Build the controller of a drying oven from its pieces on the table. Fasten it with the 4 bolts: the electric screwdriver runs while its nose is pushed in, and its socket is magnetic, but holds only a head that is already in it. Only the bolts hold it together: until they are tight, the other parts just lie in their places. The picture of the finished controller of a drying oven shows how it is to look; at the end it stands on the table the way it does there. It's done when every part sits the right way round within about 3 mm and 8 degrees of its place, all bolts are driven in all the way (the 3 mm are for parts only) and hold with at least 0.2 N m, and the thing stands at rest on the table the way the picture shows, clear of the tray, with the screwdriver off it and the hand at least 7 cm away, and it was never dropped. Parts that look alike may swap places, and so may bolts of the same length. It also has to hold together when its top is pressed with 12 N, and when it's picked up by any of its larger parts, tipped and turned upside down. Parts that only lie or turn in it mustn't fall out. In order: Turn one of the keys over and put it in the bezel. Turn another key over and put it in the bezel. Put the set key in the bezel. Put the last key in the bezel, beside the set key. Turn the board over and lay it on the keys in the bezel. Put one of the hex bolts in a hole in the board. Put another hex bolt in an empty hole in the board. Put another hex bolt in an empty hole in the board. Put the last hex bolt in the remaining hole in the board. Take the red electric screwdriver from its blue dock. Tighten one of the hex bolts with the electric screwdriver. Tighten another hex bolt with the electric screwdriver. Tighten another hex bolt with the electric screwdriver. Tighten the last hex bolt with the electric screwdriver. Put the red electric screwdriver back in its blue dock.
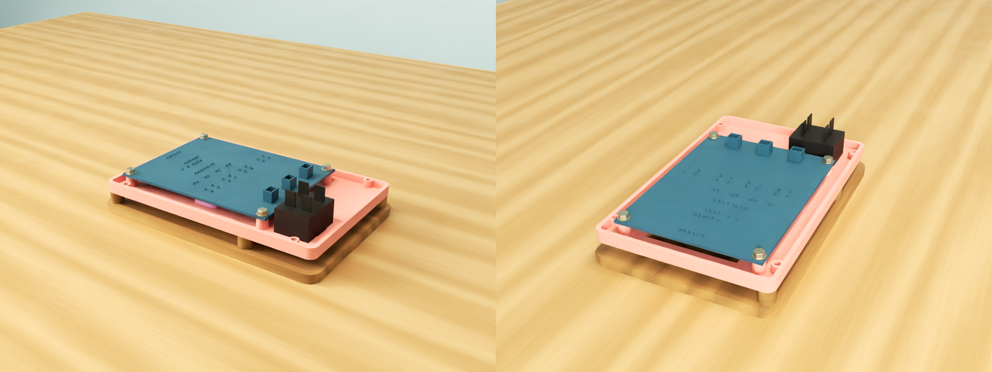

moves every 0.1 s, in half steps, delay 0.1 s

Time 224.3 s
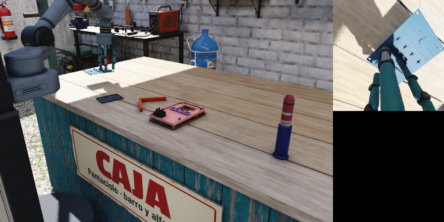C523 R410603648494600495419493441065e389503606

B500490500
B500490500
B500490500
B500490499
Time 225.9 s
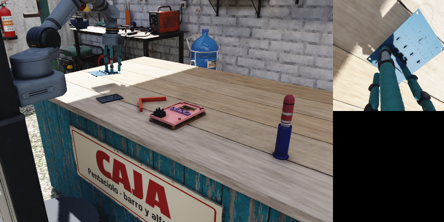C523 R420603639494600495419493441065e399503597

B500498500
B499497500
B500496500
B500494500
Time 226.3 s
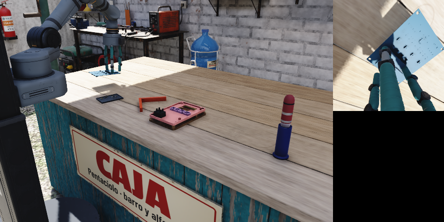C523 R421603639494600495419493441065e400503596

B500493500
B500492500
B500492500
B500491500
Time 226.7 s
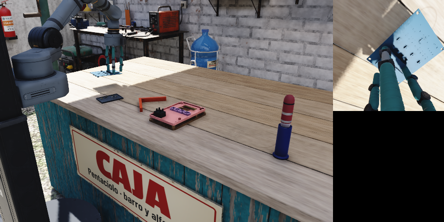C523 R423603637494600495419492441065e402503594

B500490500
B500490500
B500490500
B500489499
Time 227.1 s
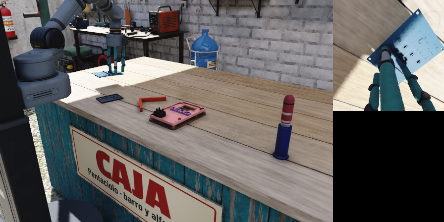C523 R427603634494600495419492442065e405503592

B500489499
B500490500
B500491500
B500491500
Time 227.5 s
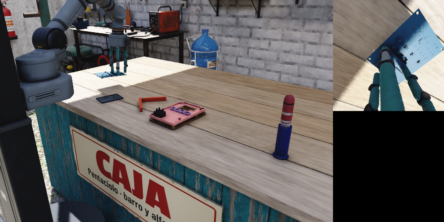C523 R430603631494600495419492442065e409503589

B500491500
B500492500
B500493500
B500494500
